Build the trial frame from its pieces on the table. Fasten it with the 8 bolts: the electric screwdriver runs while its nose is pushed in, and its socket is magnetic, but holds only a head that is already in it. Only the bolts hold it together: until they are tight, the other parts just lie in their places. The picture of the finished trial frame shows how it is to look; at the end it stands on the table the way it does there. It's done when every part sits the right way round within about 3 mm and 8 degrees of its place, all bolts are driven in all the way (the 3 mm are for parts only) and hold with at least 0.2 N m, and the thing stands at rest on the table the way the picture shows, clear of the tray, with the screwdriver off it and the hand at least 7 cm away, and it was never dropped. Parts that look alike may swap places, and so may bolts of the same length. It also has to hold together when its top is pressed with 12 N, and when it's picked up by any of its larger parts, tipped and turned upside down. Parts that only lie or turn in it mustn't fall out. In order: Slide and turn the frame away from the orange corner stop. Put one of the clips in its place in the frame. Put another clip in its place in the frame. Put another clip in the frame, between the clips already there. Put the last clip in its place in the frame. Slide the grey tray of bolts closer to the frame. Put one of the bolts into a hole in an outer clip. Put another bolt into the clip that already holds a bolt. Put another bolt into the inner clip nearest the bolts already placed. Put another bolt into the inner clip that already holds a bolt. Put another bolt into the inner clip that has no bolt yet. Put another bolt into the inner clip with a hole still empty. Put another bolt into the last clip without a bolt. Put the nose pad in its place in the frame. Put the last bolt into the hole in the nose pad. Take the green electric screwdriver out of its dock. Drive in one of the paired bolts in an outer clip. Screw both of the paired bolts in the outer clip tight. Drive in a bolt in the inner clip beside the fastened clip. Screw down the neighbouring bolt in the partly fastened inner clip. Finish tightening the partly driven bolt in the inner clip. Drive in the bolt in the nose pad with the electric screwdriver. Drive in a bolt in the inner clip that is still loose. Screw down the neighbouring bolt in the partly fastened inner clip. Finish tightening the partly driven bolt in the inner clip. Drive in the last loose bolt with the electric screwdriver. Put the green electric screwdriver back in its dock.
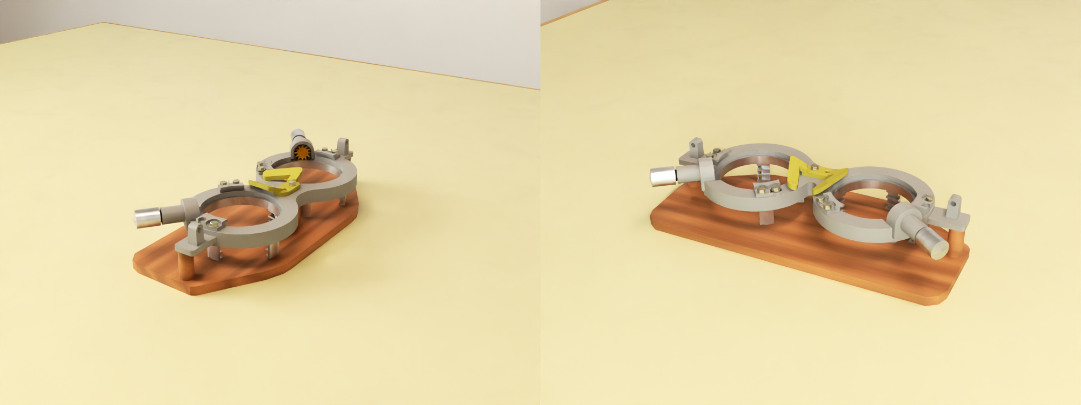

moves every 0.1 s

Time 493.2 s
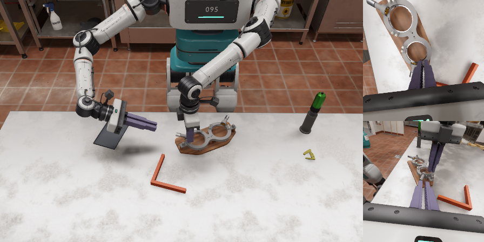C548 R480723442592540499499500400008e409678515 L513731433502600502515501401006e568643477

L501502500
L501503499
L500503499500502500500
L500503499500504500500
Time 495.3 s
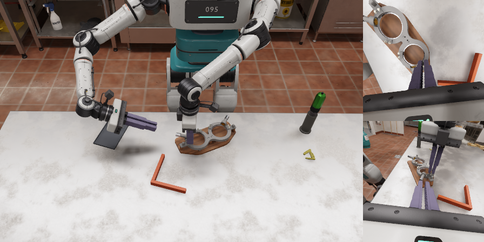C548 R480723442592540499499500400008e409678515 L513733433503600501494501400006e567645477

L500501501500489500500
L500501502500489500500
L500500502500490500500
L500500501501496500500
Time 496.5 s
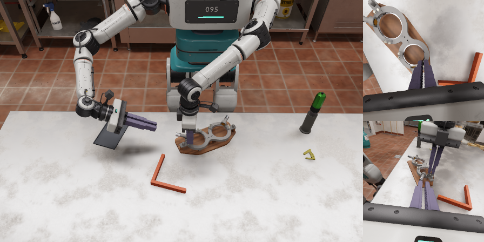C548 R480722442592540499499500400008e409678515 L513734433503600501491501400006e567645477

hold
hold
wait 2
L500501500
hold
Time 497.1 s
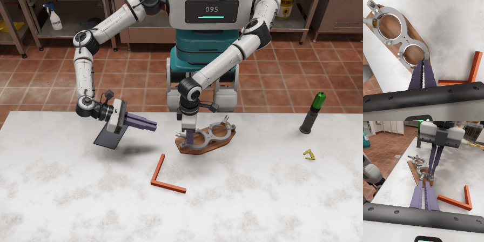C548 R480722442592540499499500400008e409678515 L513733433503600500490501400006e568644477

L500502500
L499502500
L499502500
hold
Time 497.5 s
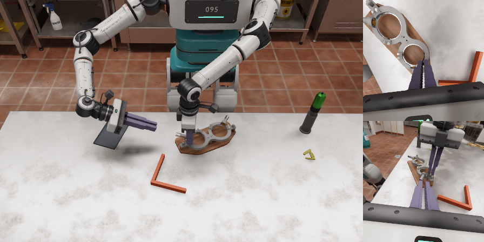C548 R480723442592540499499500400008e409678515 L513734433503600500490501400006e567645477

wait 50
L500500500500500500514
L500500500500500500504
hold
hold
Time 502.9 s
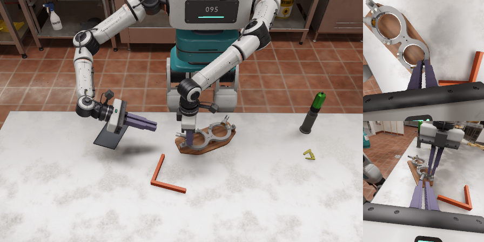C548 R480723442592540499499500400008e409678515 L513734433503600500490501400019e567645477

hold
L500499500
L500498500
L501495500
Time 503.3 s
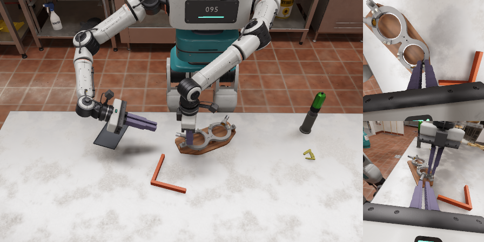C548 R480723442592540499499500400008e409678515 L513734433503600500490501400009e567645477

L502491500501501500540
L508489499501506500540
L517488497500512500540
L528491497500520500540
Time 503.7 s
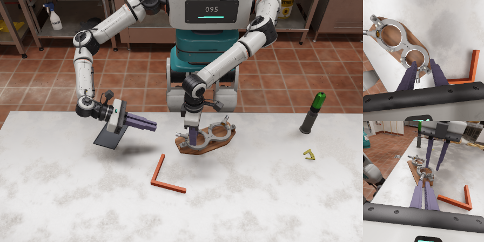C548 R480723442592540499499500400008e409678515 L518729432503600500477501403050e572641476

L538494497501527500537
L546497497502532501500
L551499497502535501500
L553501498502536500500
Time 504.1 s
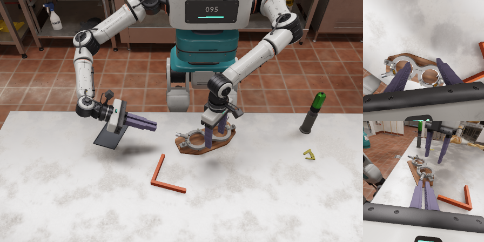C548 R480722442592540499499500400008e409678515 L539728431502600501433502426076e591636473

L552502499502537500500
L551503498501537500500
L552504497501537500500
L553504496502537500500
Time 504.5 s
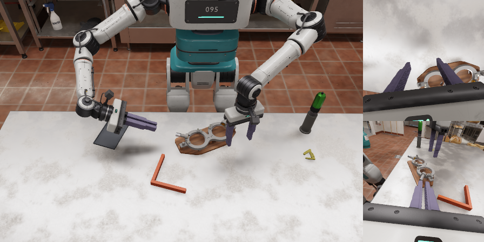C548 R480722442592540499499500400008e409678515 L562729429503600500404503473076e612636475

L553505496502537500500
L552506497501537501500
L551507497501537501500
L551506498501537500500
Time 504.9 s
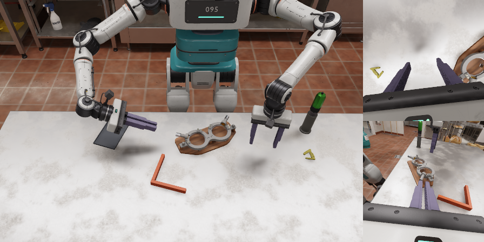C548 R480722442592540499499500400008e409678515 L585732428502600501404502529076e628640481

L552506497500537500500
L552506497500537500500e526504516
L553506497500537500500
L553507497501537500500
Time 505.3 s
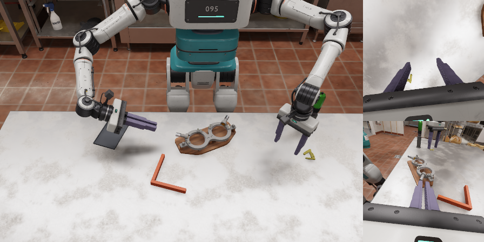C548 R480722442592540499499500400008e409678515 L608735427502600499435502576076e640642488

L552508496501537500500
L548507497500534501500
L542507498500530501500
L532505498500523500500
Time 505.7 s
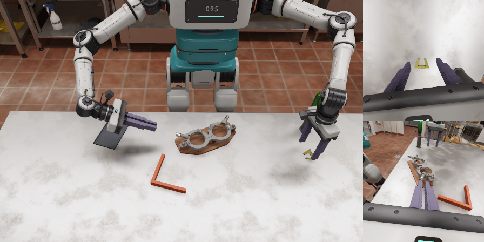C548 R480722442592540499499500400008e409678515 L628738426500600500477500597076e647646494

L522504498500516499500
L512502498500509499500
hold
hold
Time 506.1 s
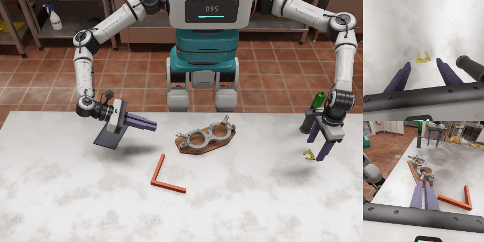C548 R480723442592540499499500400008e409678515 L632739425501600500489500599076e648648494

L500500500
hold
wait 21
L499502500
L499504499
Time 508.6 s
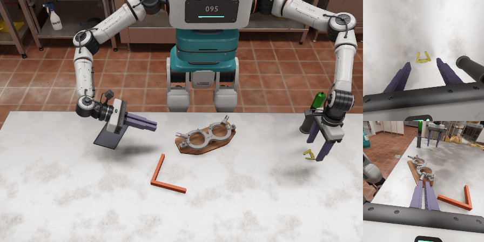C548 R480722442592540499499500400008e409678515 L632739425501600500489500599076e648648494

L499506499
L499508499
L500510499
L500510500
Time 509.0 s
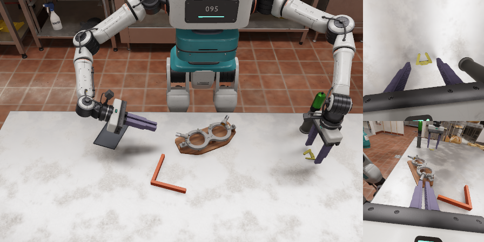C548 R480723442592540499499500400008e409678515 L632743425501600500489500599076e647650493

L500509501
L500506500
L500504500
hold
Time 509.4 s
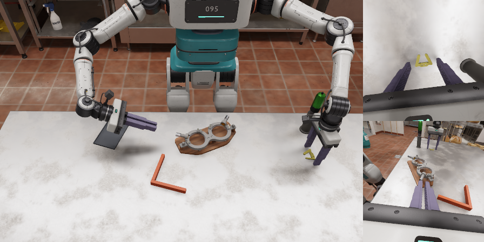C548 R480723442592540499499500400008e409678515 L632745425501600500489500599076e647651493

hold
L500500500500500500497
hold
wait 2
L500500500500500500497
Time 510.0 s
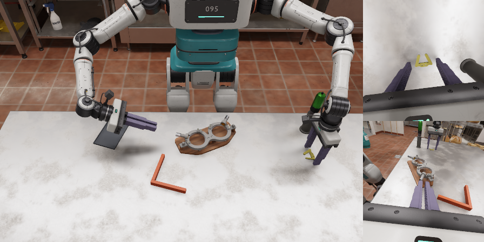C548 R480723442592540499499500400008e409678515 L632745425501600500489501599073e647651493

hold
L500500500500500500497
hold
L500500500500500500497
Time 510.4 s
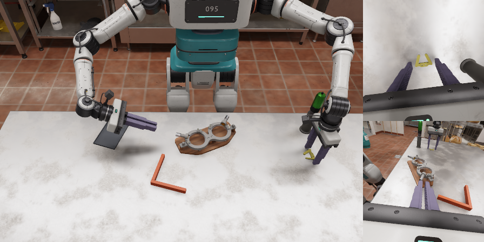C548 R480723442592540499499500400008e409678515 L632745425501600500489501599067e647651493

hold
L500500500500500500497
hold
L500500500500500500497
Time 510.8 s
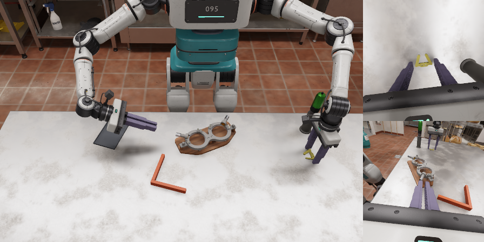C548 R480723442592540499499500400008e409678515 L632745425501600500489501599061e647651493

hold
L500500500500500500497
hold
L500500500500500500497
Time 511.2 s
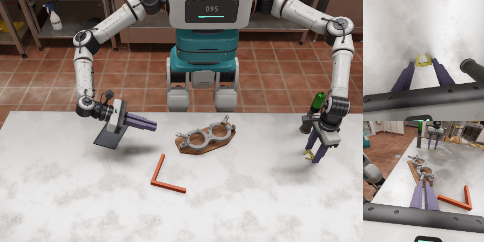C548 R480723442592540499499500400008e409678515 L632745425501600500489501599055e647651493

hold
L500500500500500500497
hold
L500500500500500500497
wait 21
L500499500
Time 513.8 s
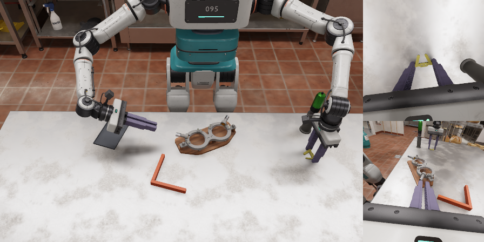C548 R480723442592540499499500400008e409678515 L632745425501600500489501599050e647651493

L500496500
L497492500500502500500
L490488501500504500500
L481485503500507500500e500488501
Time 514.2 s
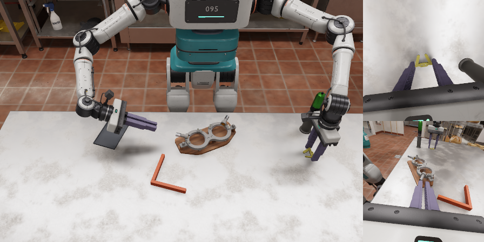C548 R480723442592540499499500400008e409678515 L630742425501600500492501600050e647649493

L471484506500511500500
L461485508500514500500
L454488509501516500500
L450489508501518500500
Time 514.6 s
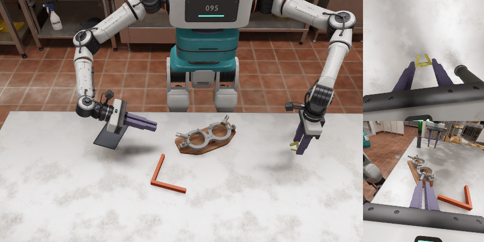C548 R480723442592540499499500400008e409677515 L614736428501600499512501599050e645645492

L447490508500519500500e483491487
L447491509500519500500
L447492509501519500500
L447492510501519501500
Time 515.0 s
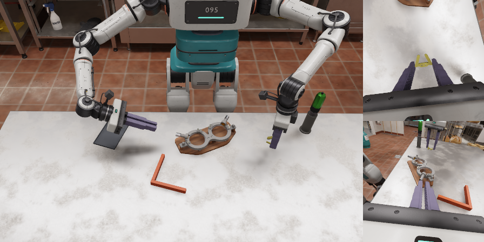C548 R480722442592540499499500400008e409678516 L590732432502600499540500592050e637642486

L447494511501519501500
L447493509501519500500
L447494508501519500500e467496484
L447495507501519501500
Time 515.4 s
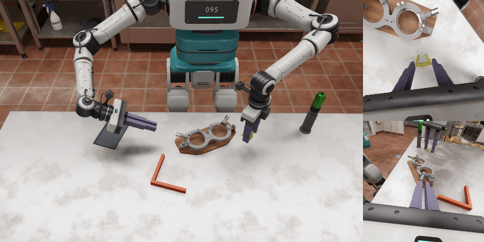C548 R480722442592540499499500400008e409678515 L567729436502600500565499576050e624640479

L447496508500519501500
L448498508500518500500
L450498508500518500500
L455500508501516501500
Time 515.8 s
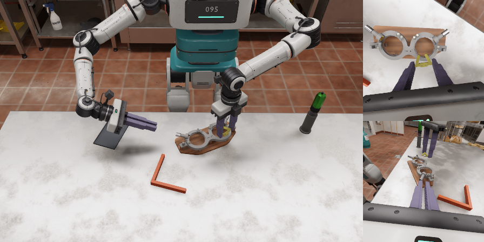C548 R480723442592540499499500400008e409678515 L544727440502600500584498555050e607641474

L464504507500513501500
L475506505500509501500
L487505502
L495504500500502500500
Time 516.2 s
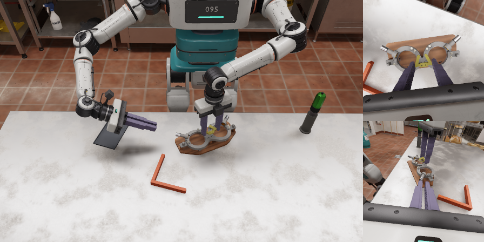C548 R480723442592540499499500400008e409678515 L532729443501600501591499543050e598644472

hold
hold
hold
hold
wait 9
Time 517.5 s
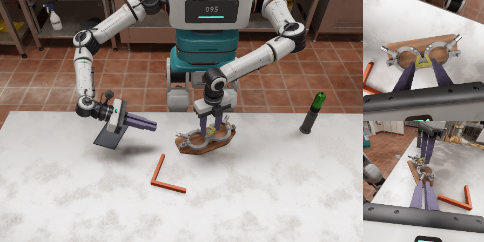C548 R480723442592540499499500400008e409678515 L532730442501600501591499542050e597644472

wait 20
L500501500
L500502500
L500504500
L499507500
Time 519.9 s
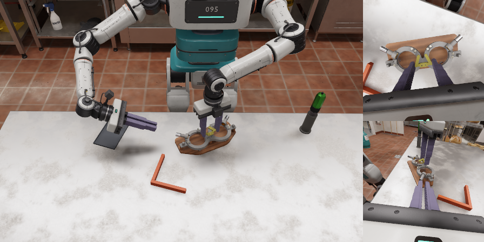C548 R480723442592540499499500400008e409678515 L532731442501600501591499542050e597645472

L499509501
L500508501
L500507501
L500506500
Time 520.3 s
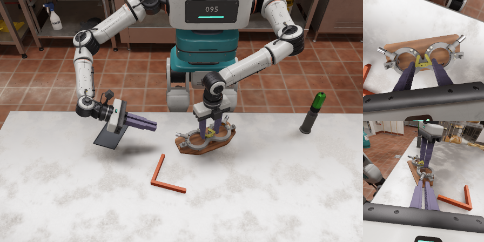C548 R480722442592540499499500400008e409678515 L532735443501600501591498542050e597646472

hold
L500502499
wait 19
L500503499
L501503499
hold
hold
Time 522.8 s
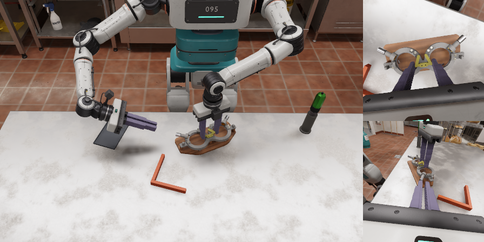C548 R480722442592540499499500400008e409678515 L532735443501600501591498542050e596647472

L501504499
hold
hold
hold
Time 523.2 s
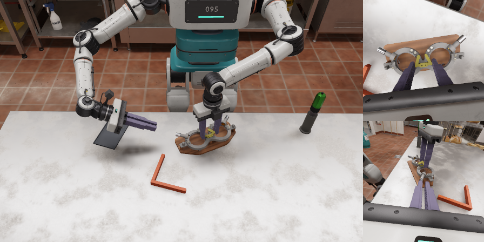C548 R480722442592540499499500400008e409678515 L532735443501600501591499542050e596647472

hold
hold
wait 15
L502504499
hold
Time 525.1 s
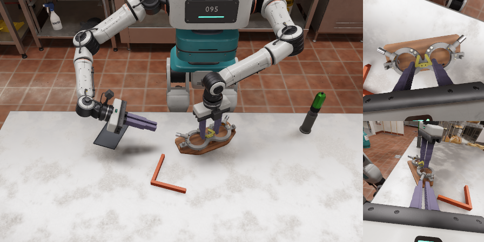C548 R480722442592540499499500400008e409678515 L532735443501600501591499542050e597647472

hold
hold
L502505499
hold
hold
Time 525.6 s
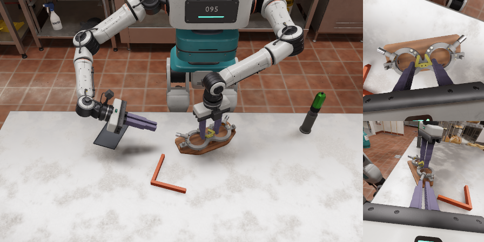C548 R480722442592540499499500400008e409678515 L532735443501600501591499542050e597647472

hold
hold
hold
hold
hold
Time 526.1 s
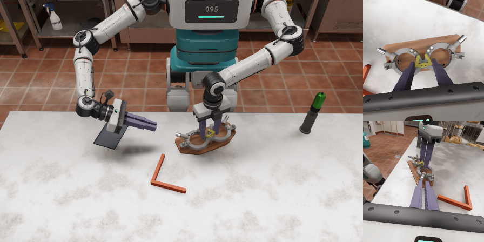C548 R480722442592540499499500400008e409678515 L532735443501600501591499542050e597647472

hold
hold
hold
hold
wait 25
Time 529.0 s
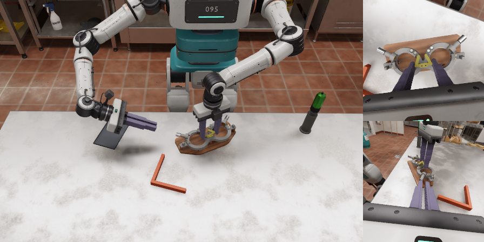C548 R480722442592540499499500400008e409678515 L532735443501600501591499542050e597647472

hold
hold
hold
hold
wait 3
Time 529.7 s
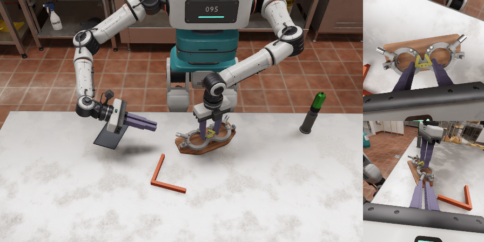C548 R480722442592540499499500400008e409678515 L532735443501600501591499542050e597647472

hold
hold
L501501500
hold
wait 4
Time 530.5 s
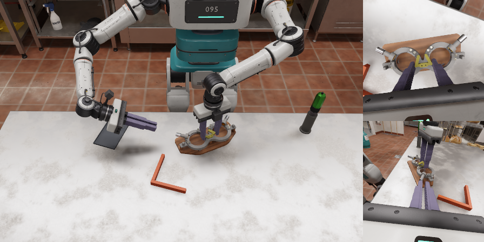C548 R480722442592540499499500400008e409678515 L532736442501600500591499542050e597647472

hold
hold
hold
hold
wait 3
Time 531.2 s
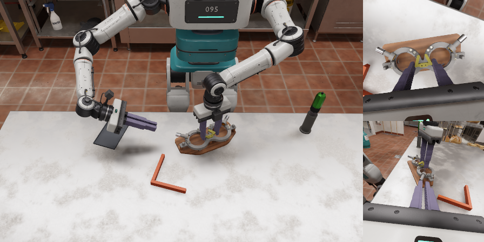C548 R480722442592540499499500400008e409678515 L532736442501600500591499542050e597647472

hold
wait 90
R499501501502501501500
R497502502506502502500 L500500500
R493503504512504504500
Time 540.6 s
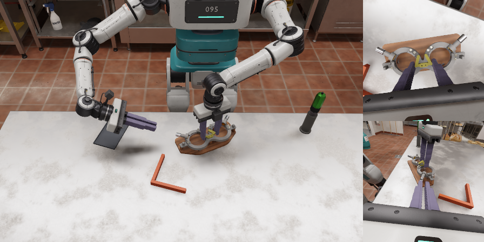C548 R480723442591542499497504400008e408678516 L532736442501600500591499542050e597647472

R490504505518507506500 L499499500500500500504
R487506507524510508500
R485508509528512510500 L499498501
R484508510530514511500
